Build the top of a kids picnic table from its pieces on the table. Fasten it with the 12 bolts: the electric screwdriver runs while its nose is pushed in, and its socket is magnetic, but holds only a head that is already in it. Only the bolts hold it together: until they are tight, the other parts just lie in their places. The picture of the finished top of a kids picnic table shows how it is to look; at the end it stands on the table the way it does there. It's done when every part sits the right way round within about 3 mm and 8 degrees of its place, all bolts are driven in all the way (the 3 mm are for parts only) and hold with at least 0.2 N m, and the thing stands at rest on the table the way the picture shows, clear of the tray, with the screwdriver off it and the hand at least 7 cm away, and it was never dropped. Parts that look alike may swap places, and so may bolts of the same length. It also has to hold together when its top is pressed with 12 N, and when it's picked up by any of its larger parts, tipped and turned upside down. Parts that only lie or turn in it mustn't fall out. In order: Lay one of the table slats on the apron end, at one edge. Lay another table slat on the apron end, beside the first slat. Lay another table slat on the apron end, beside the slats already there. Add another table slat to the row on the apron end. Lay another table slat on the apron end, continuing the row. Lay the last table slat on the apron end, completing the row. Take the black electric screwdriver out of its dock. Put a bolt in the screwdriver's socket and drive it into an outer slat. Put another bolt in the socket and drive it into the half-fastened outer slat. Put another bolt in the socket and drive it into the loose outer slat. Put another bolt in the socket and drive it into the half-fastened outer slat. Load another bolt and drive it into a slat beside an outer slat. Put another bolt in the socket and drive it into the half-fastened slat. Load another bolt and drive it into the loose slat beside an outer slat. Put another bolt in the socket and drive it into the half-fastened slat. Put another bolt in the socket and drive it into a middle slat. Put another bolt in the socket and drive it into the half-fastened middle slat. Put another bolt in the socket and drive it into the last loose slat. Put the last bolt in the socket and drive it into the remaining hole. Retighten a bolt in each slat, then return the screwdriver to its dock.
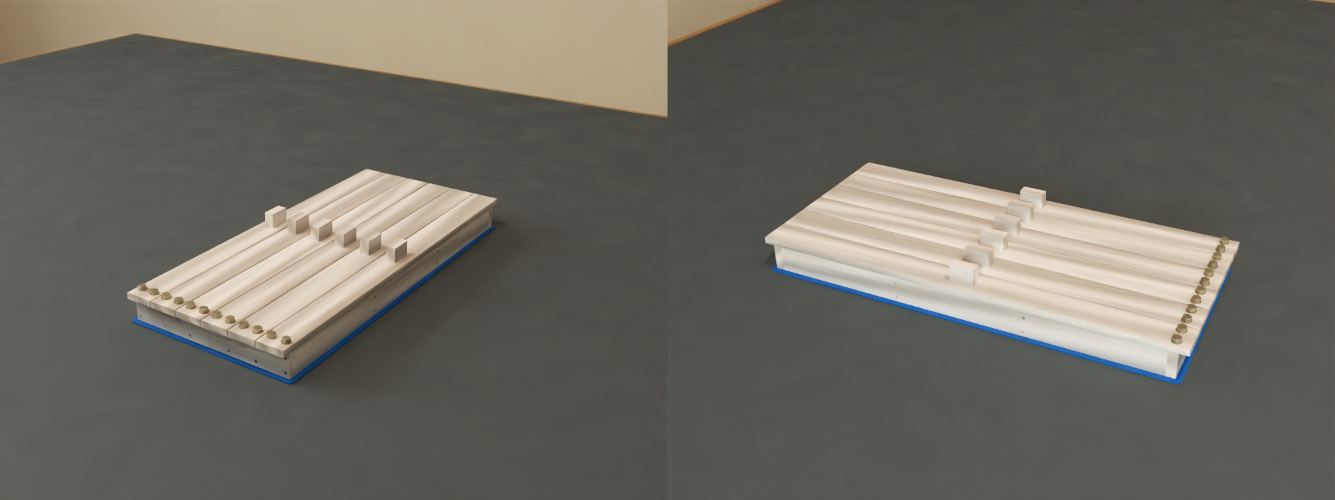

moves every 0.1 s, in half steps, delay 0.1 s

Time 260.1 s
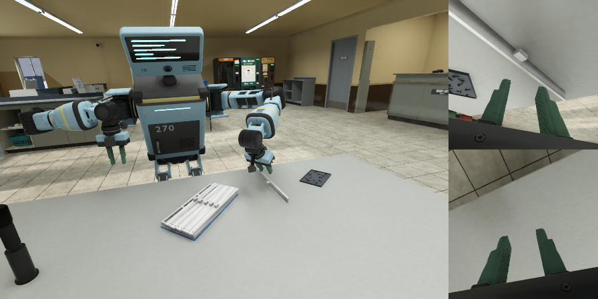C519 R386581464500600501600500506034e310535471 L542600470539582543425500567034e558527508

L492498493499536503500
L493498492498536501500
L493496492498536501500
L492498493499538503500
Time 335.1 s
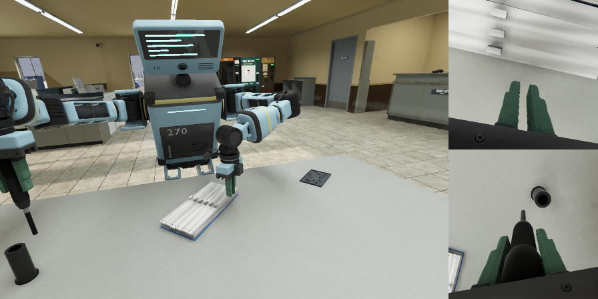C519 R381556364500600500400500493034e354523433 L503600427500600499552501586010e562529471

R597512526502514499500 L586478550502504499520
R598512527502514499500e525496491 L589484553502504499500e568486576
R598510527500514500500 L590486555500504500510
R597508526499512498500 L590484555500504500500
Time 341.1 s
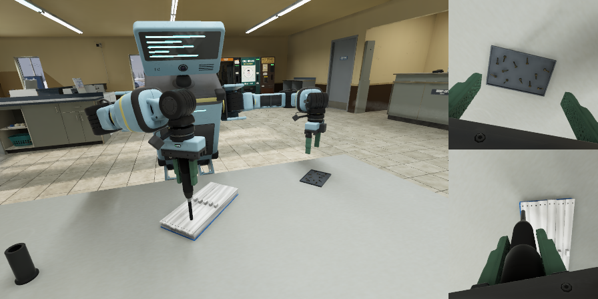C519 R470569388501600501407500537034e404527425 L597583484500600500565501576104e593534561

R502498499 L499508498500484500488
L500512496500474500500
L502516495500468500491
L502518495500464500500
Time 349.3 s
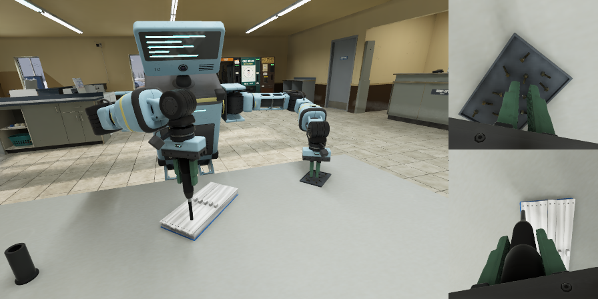C519 R471569388501600501407500537034e404527425 L598612474501600500404500528012e596535548

L500510500
L500508500500498500500
L500506500
L500506500
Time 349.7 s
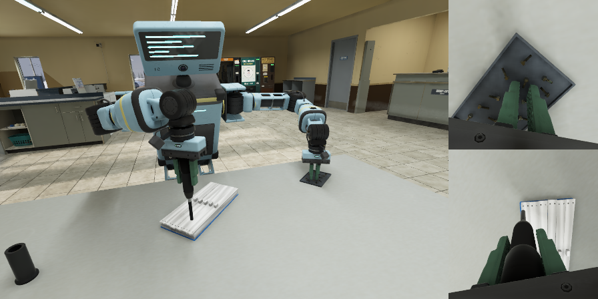C519 R471569388501600501407500537034e404527425 L597615474500600500403500524012e596536548

L500506500
hold
L500502500500500500488
R500498500
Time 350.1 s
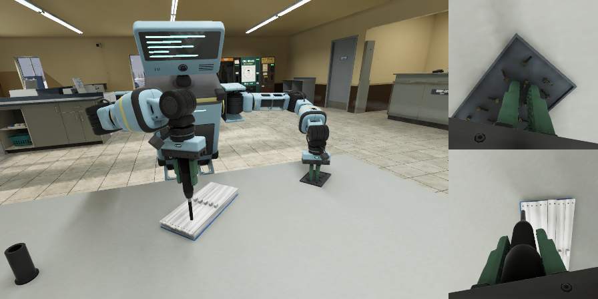C519 R471568388501600501407500537034e404527425 L597616474500600500403500524012e596536547

hold
hold
hold
hold
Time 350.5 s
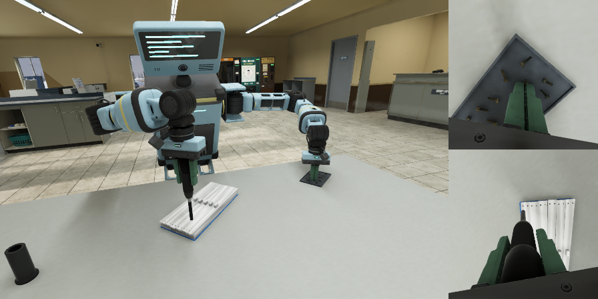C519 R471569388501600501407500537034e404527425 L597616474500600500403500524001e596536547

hold
hold
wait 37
L500490500
L497476499498502501500
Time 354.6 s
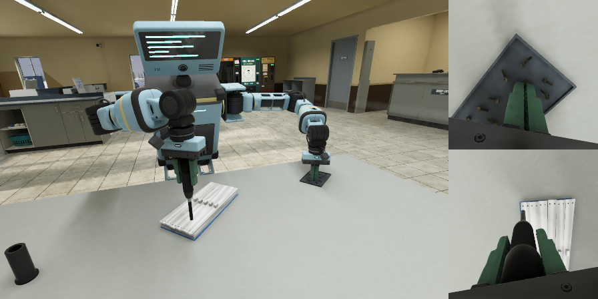C519 R471568388501600501407500537034e404527425 L597616474500600500403500524002e596536547

L487456493494506501500
L475444484490512503500
L458456475487520505500
L445476467481526506500
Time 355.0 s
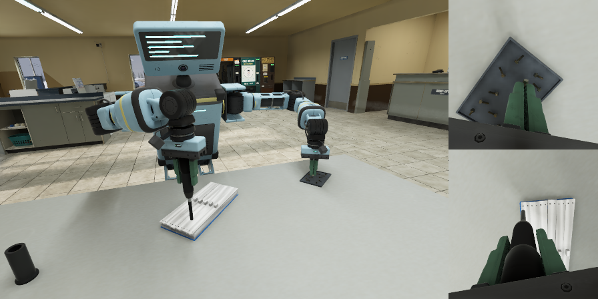C519 R471568388501600501407500537034e404527425 L595607472499600496404500528002e595535550

L439490465478528510500
L437494466479528512500
L437494466479528512500
L437494466479528512500
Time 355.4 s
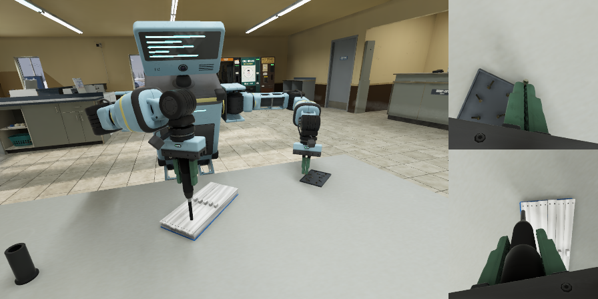C519 R471568388501600501407500537034e404527425 L582604465491598482412500547002e595534550

L438496468480528514500
L437498469481528515500
L436496467482528517500
L436494467484528516500
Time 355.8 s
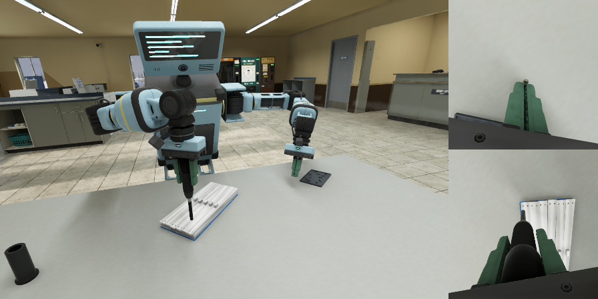C519 R471568388501600501407500537034e404527425 L568603458476593471424501565002e596535548

L437496469485528518500
L437496469486528520500
L435494470486528520500e501502461
L435492470486528520500
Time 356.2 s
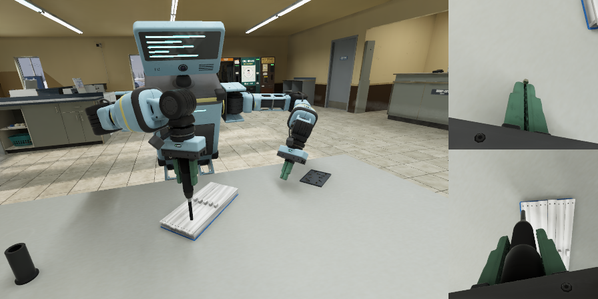C519 R471568388501600501407500537034e404527425 L554602451458585468439500579002e596537541

L436492472487528521500
L437494474489528522500
L436492472491528521500
L435492475491528521500e493516442
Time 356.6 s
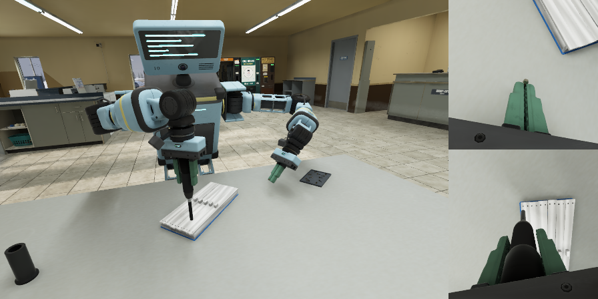C519 R471569388501600501407500537034e404526425 L540600445439574471457500590002e596539531

L437492474492528523500
L437490474494528522500
L435490475495528524500
L439492477495526524500
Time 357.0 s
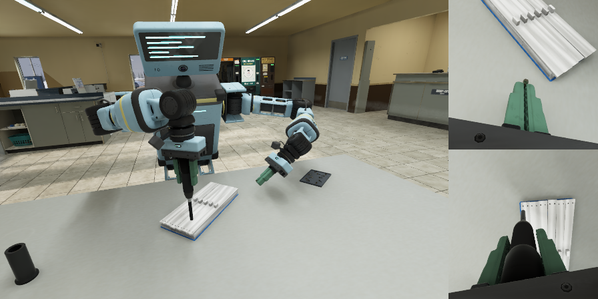C519 R471568388501600501407500537034e404527425 L526598439423561483478500598002e593543518

L439492477498528524500
R499498503 L439492477499528523500
R501494511 L439492477499528523500
R502488524 L442492478501528522500e453528428
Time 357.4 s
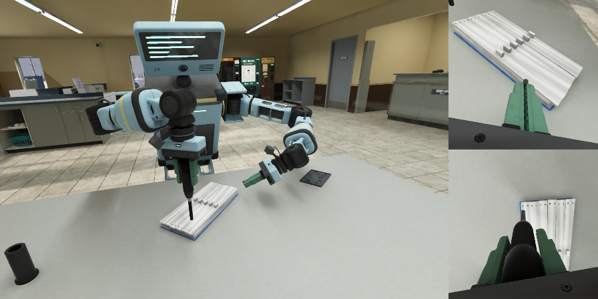C519 R471568388501600501407500537034e404527425 L513596433411546499499500600002e587551504

R505478545 L439492477502528524500
R507472565 L439492477504526523500
R511466581e484476500 L441492481506526522500
R515464592e488464502 L441490481506528522500e421524430
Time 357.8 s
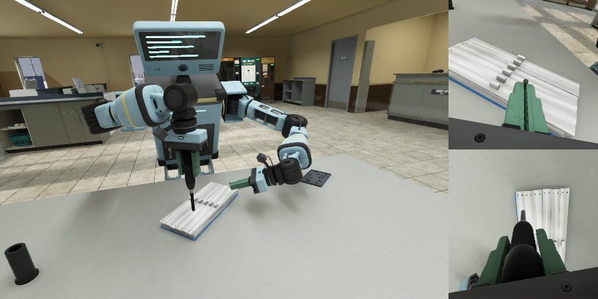C519 R472565397501600500407500537034e401526425 L500595428406530519520500598002e575558488

R513462596 L436492483506528519500
R512460594e495450507 L431492488505524518500
R511468588 L432502502507518512500e435524463
R513470575e507466508 L439500509504510507500
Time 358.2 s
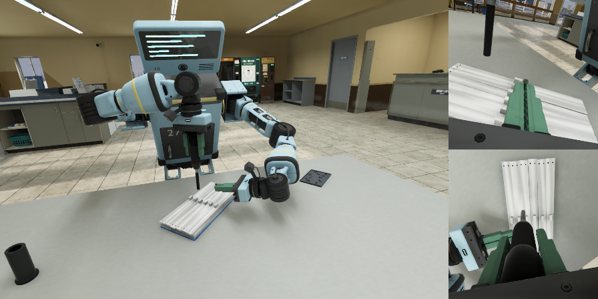C519 R474557417500600500407500537034e399518426 L486593425409514539539500592002e557563474

R509494552 L453506515502504503500
R506500527 L471496509
R501512511 L484506509
hold
